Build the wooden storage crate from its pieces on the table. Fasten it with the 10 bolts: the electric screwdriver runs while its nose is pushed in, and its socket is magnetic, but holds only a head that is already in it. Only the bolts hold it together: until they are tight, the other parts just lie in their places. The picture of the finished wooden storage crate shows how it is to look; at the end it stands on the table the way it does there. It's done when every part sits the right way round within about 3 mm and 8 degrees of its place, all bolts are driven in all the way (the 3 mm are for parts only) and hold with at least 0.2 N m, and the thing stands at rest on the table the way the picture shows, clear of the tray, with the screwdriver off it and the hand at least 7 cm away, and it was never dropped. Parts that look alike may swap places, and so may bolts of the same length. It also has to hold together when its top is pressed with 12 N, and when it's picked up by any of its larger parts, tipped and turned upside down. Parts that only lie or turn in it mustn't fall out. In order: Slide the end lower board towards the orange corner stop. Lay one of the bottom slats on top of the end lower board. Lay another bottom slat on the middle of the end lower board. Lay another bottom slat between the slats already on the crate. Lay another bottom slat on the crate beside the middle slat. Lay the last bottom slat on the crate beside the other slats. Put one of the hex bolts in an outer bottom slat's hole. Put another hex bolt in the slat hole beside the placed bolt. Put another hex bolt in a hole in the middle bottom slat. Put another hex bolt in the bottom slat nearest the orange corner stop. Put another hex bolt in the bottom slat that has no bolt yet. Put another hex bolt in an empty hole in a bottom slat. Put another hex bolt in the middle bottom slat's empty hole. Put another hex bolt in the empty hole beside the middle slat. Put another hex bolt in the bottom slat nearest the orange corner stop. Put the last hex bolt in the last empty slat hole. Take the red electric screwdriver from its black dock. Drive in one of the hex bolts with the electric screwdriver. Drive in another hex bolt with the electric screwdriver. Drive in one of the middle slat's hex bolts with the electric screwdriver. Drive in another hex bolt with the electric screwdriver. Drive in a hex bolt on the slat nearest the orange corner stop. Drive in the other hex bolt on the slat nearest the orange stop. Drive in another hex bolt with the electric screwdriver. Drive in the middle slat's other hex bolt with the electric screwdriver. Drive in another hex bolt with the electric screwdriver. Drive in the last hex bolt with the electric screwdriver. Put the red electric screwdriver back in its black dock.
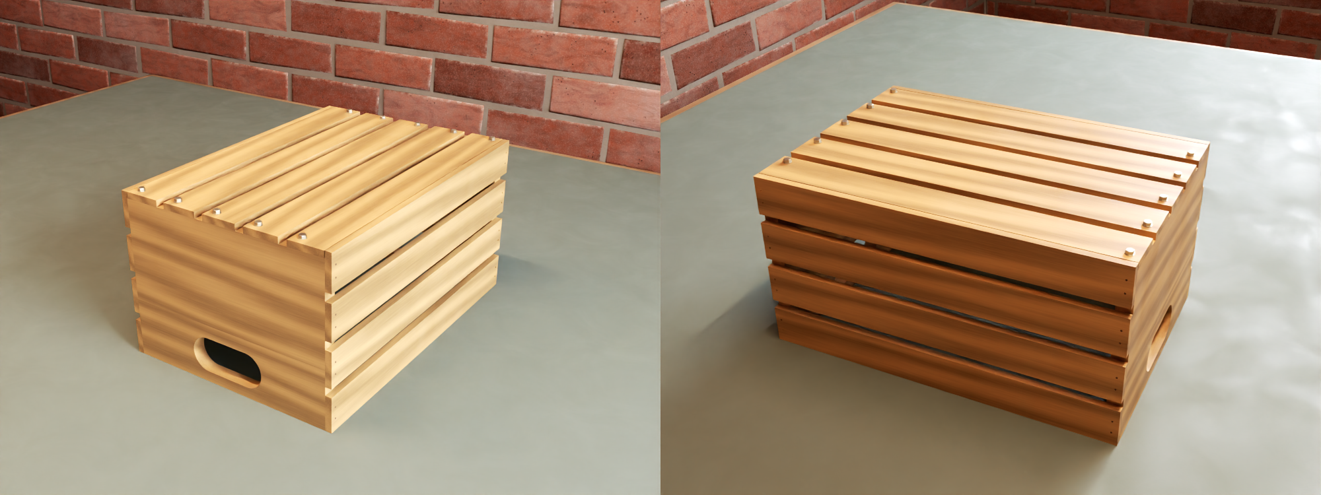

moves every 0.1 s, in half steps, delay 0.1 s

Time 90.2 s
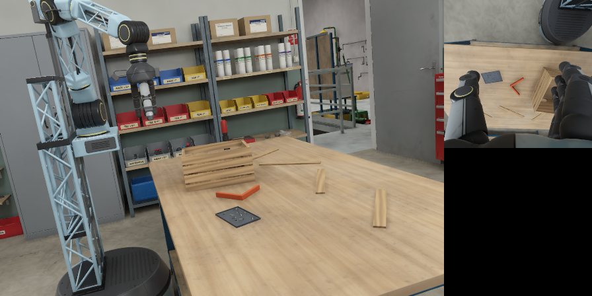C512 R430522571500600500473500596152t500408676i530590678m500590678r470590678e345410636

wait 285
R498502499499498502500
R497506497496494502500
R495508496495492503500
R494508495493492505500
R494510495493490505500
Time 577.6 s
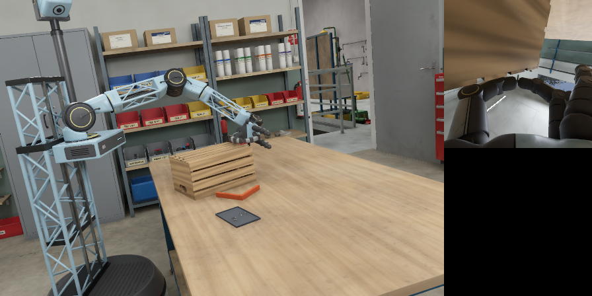C512 R515575647474511404597505474000t500487657i530614665m500509660r470615665e438500719

hold
hold
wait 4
R500502500
R498506499
R498508499
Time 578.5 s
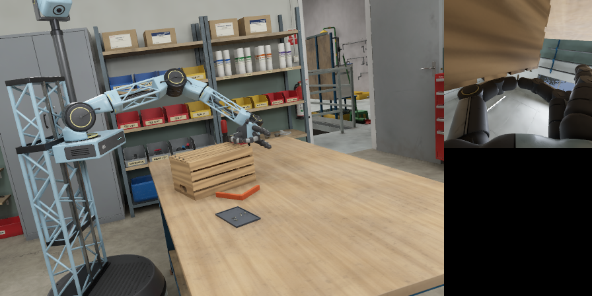C512 R515575647474511404597505474000t500487657i530614665m500510660r470615665e438501719

R498506499
R500504500
hold
hold
hold
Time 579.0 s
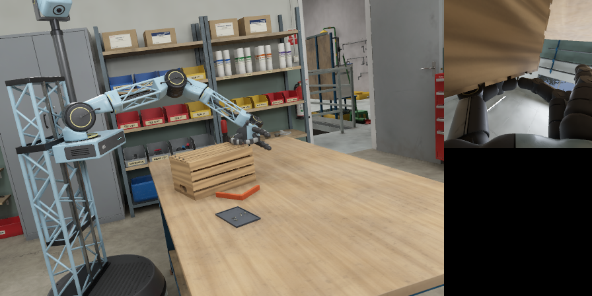C512 R515576646474511404597505474000t500487657i530614665m500510660r470615665e439502719

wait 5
R500502500
R500504497
hold
Rt500501500m500498499
hold
hold
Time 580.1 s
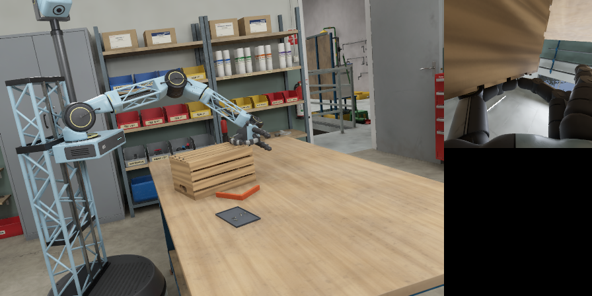C512 R515577646474511404597505474000t500487657i530614665m500509660r470615665e439502719

hold
hold
hold
hold
hold
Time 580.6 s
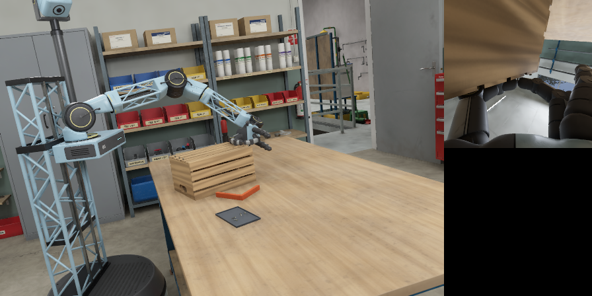C512 R515577646474511404597505474000t500487658i530614665m500509660r470615665e439502719

Rt500501500m500499500
Rt500499500m500501500
hold
Rt500498500m500502500
Rt500496500i500504497m500505500r500504497
Rt500497500i500507495r500507495
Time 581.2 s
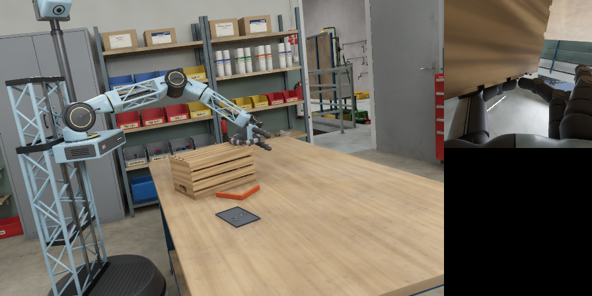C512 R515577646474511404597505474001t500486658i530614665m500511660r470615665e439502719

Ri500508494r500508494
Ri500506495r500506495
Ri500503497
Ri500502498r500502498
Ri500503497
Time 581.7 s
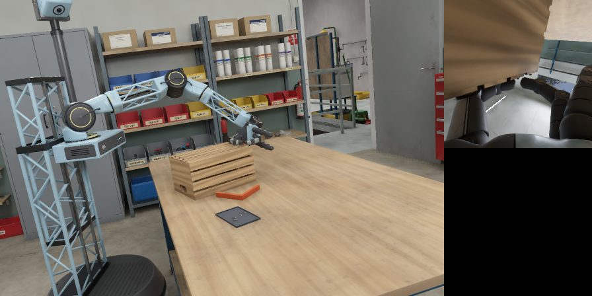C512 R515577646474511404597505474008t500483658i530622660m500515660r470623658e439502719

Ri500505496
hold
Ri500503497
hold
hold
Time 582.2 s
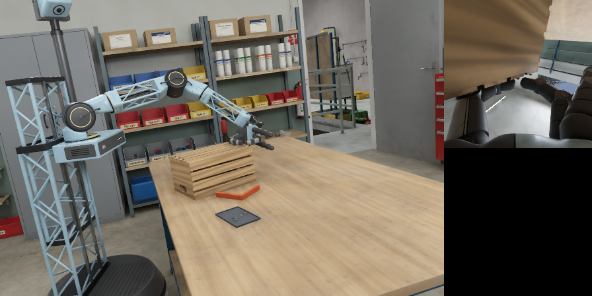C512 R515577646474511404597505474008t500483658i530625657m500515660r470624657e439502719

hold
hold
hold
hold
hold
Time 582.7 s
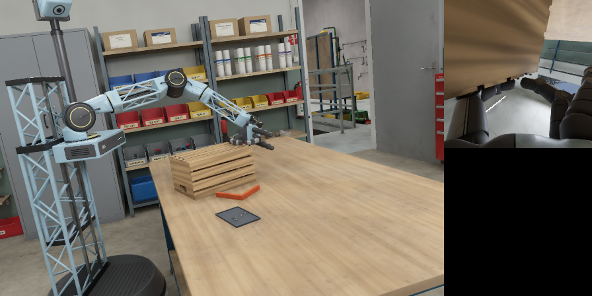C512 R515577646474511404597505474008t500483658i530625657m500515660r470624657e439502719

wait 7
R500498500
R500482500506498502500
R500464494513498503500m500499500
R496454471523498506500t500501500
R492460441534498510500
R490472416541496511500
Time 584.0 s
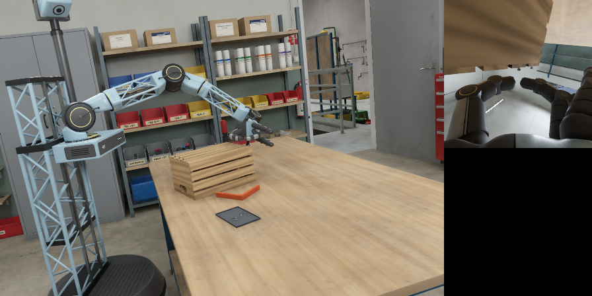C512 R515571644475519405597510476007t500483658i530625657m500514660r470624657e437492716

R486486402542494509500
R484502398541492511500e495406407
R484512398539490509500
R484516398538490508500
R484518401536490507500
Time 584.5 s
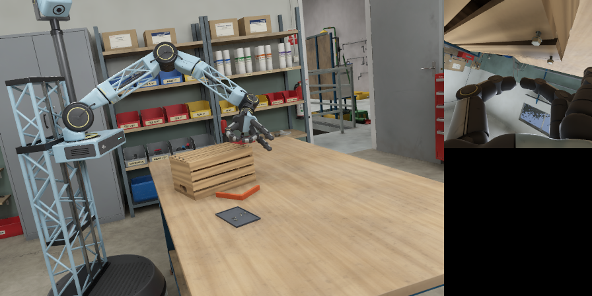C512 R511570616477551417595528491006t500484658i530625657m500514660r470624657e436464690

R484522401536490504500
R484524401534490503500
R483526402533488504500
R484528403533486504500
R486532402533486501500
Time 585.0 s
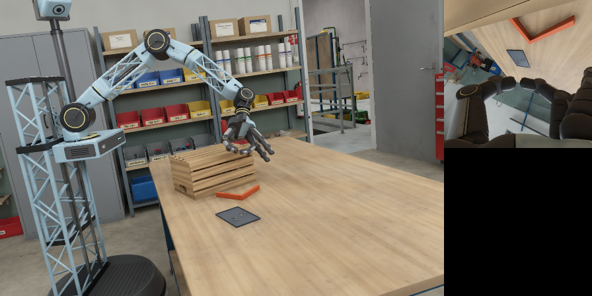C512 R507577591481573434593534511006t500484658i530625657m500514660r470624657e434454663

R486532402533486501500
R484536403533486501500
R484538403531486500500e492510404
R484542403531486500500e497522422
R486546408530484499500e499530423
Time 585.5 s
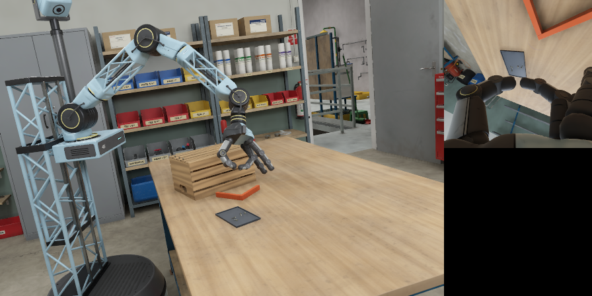C512 R503587566486588455590530532006t500484658i530625657m500514660r470624657e432455637

R486548405531484497500e498534415
R483550405531484497500e496544411
R485552409529484496500e495552407
R485556415531484494500e495562407
R486556426528484495500
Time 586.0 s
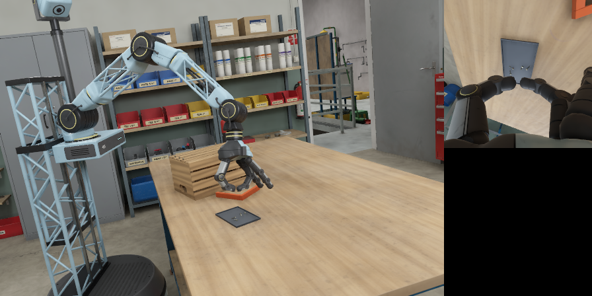C512 R500599544491597477584520550006t500484658i530625657m500514660r470624657e432465618

R489554441525486495500
R492548460521488494500
R496538476515492494500
R498522490508496496500
R498508499
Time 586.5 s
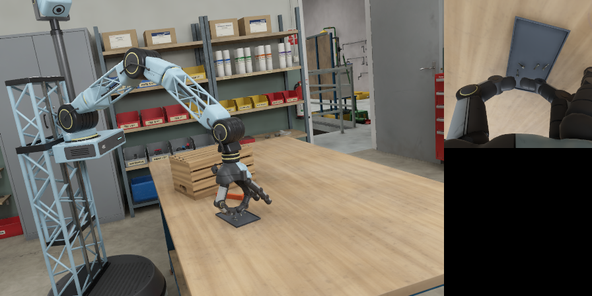C512 R498613530497600497578504563006t500484658i530625657m500514660r470624657e427480596

hold
hold
hold
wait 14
R500502500500498500500
R500508500500496500500
